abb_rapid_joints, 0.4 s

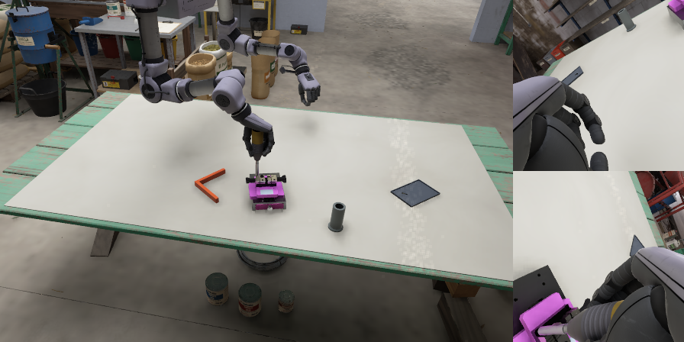R joints -6 2 115 17 -77 -54, 428 -251 180, 16 -24 -96, 65 75 -8, 25, tips 15 22 124, 22 64 125, 5 61 126, -12 56 122, -30 57 109. L joints -11 18 105 48 -56 -44, 419 269 123, 13 -11 -98, -76 63 -17, 1, tips 16 -35 108, 22 -58 110, 5 -43 74, -11 -40 66, -27 -38 59. Torso joints 605. Base. Camera 851 -1183 827, -34 74 -58, 90 43 1
T_ROB_R: MoveAbsJ [-6.4,1.8,115.4,16.8,-76.5,-53.6], vmax, fine, tool0;
T_ROB_R: g_MoveTo 25.0;
T_ROB_R: Set_thumb [14.8,22.2,124.2];
T_ROB_R: Set_index [22.0,63.8,125.3];
T_ROB_R: Set_middle [5.0,60.8,126.3];
T_ROB_R: Set_ring [-11.5,55.5,121.9];
T_ROB_R: Set_little [-30.2,57.0,109.4];
T_ROB_L: MoveAbsJ [-10.8,18.0,104.6,48.4,-56.0,-44.2], vmax, fine, tool0;
T_ROB_L: g_MoveTo 0.6;
T_ROB_L: Set_thumb [15.8,-35.1,108.1];
T_ROB_L: Set_index [21.9,-58.1,109.8];
T_ROB_L: Set_middle [5.0,-43.4,73.9];
T_ROB_L: Set_ring [-11.3,-39.9,65.9];
T_ROB_L: Set_little [-27.1,-37.8,59.3];
Set_torso [605.4];
Set_base [0.0,0.0,0.0];

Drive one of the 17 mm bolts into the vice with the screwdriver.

T_ROB_R: MoveAbsJ [-6.4,1.8,115.2,16.8,-76.3,-53.7], vmax, fine, tool0;
T_ROB_R: g_MoveTo 10.2;
T_ROB_R: Set_thumb [20.1,60.8,109.3];
T_ROB_R: Set_index [20.0,36.3,112.6];
T_ROB_R: Set_middle [5.0,52.0,122.3];
T_ROB_R: Set_ring [-11.8,55.5,122.0];
T_ROB_R: Set_little [-30.3,57.0,109.4];
T_ROB_L: g_MoveTo 0.8;
T_ROB_L: Set_thumb [15.8,-35.0,108.1];
T_ROB_L: Set_index [21.8,-58.2,109.8];
T_ROB_L: Set_middle [5.0,-43.4,73.5];
T_ROB_L: Set_ring [-11.4,-39.8,65.8];
T_ROB_L: Set_little [-27.1,-37.8,59.4];
Set_base [0.2,0.1,0.0];
